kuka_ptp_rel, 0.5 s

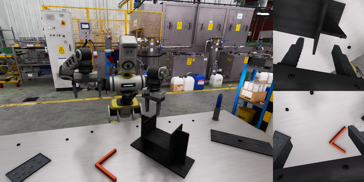R joints 130 44 -98 77 -65 115 -143, 444 -273 291, 0 0 -100, 0 100 0, 110. L joints 117 0 -109 37 121 -101 -17, 553 52 213, 0 1 -100, -80 -60 0, 56. Torso joints 231. Base. Camera 1197 -186 570, -92 21 -34, 22 97 1

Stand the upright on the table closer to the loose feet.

R: PTP_REL {A1 -0.07, A2 0.08, A3 -0.02, A4 0.17, A5 -0.02, A6 -0.11, A7 0.06}
L: PTP_REL {A1 -1.45, A2 1.05, A3 -1.93, A4 2.98, A5 0.56, A6 3.45, A7 0.81}
L: GRIP(33.8)
SET_torso({t1 0.9})
